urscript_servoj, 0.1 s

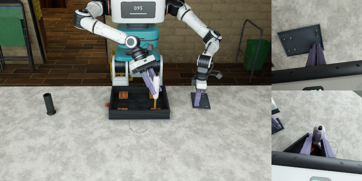R joints 93 13 -105 79 -107 41 -144, 621 78 166, 48 43 -76, 67 -75 0, 28. L joints 53 42 -56 76 62 -91 -74, 525 317 15, -1 0 -100, 98 -18 -1, 2. Torso joints 353. Base. Camera 1538 -31 781, -83 1 -56, 1 100 0
servoj([1.6253, 0.2198, -1.8289, 1.3760, -1.8700, 0.7179, -2.5145]) # right
rq_move(199) # right
servoj([0.9248, 0.7268, -0.9763, 1.3338, 1.0899, -1.5852, -1.2873]) # left
rq_move(251) # left
set_torso([0.353])
set_base([0.000, 0.000, 0.0000])

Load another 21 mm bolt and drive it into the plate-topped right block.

servoj([1.6152, 0.2171, -1.8339, 1.3688, -1.8698, 0.7140, -2.5172]) # right
rq_move(255) # right
servoj([0.9260, 0.7249, -0.9766, 1.3296, 1.0900, -1.5852, -1.2893]) # left
rq_move(255) # left
set_base([0.000, 0.000, -0.0002])
